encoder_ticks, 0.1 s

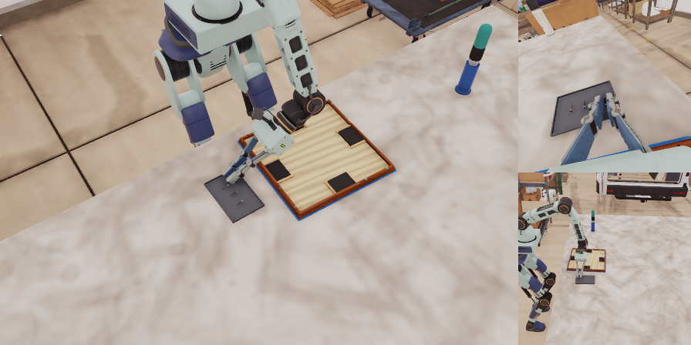R joints 11 60 14 109 -85 68 -13, 448 -222 24, -6 -82 -57, -100 8 0, 10. Torso joints 344. Base. Camera 1214 -636 1099, -53 34 -78, 56 83 -1
2178,2728,2211,3285,1085,2820,1897,10,344,0,0,2048

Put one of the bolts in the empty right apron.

2178,2729,2211,3284,1085,2820,1897,5,344,0,0,2048
